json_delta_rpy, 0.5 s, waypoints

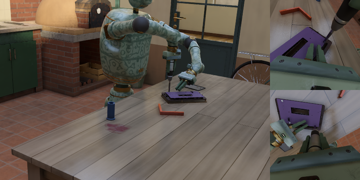R 430 -98 181, 0 0 -100, -42 -91 0, 31. L 479 -64 62, -23 -79 -57, -96 28 0, 12. Base. Camera 1324 -1947 692, -50 81 -30, 84 54 5

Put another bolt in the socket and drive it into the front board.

{"right": {"position": {"x": 0.4, "y": 0.8, "z": -7.9}, "rotation": {"roll": 0.1, "pitch": 0.0, "yaw": 0.0}, "grip": 0.19}, "left": {"position": {"x": -0.2, "y": 0.3, "z": 0.0}, "rotation": {"roll": 0.0, "pitch": 0.0, "yaw": 0.5}}, "base": {"forward": 0.0, "left": 0.7, "turn_left": 0.0}}
